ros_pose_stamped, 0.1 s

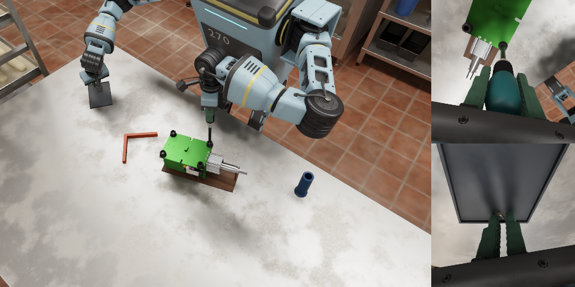R 381 -529 18, -12 -41 -90, 96 -27 0, 9. L 375 125 285, 0 -1 -100, -83 -56 0, 34. Base. Camera 914 551 1074, -47 -35 -81, -62 78 2
right_pose: {position: {x: 0.3811, y: -0.5292, z: 0.0181}, orientation: {x: 0.778, y: 0.588, z: -0.175, w: 0.132}}
right_gripper: {position: 0.0093}
left_pose: {position: {x: 0.3754, y: 0.1255, z: 0.2851}, orientation: {x: 0.884, y: -0.468, z: 0.003, w: 0.003}}
left_gripper: {position: 0.0341}
base: {forward: 0.0000, left: 0.0000, turn_left: 0.000}

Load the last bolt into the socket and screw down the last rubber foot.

right_pose: {position: {x: 0.3814, y: -0.5287, z: 0.0150}, orientation: {x: 0.779, y: 0.589, z: -0.173, w: 0.130}}
right_gripper: {position: 0.0108}
left_pose: {position: {x: 0.3757, y: 0.1251, z: 0.2863}, orientation: {x: 0.884, y: -0.468, z: 0.003, w: 0.003}}
left_gripper: {position: 0.0006}
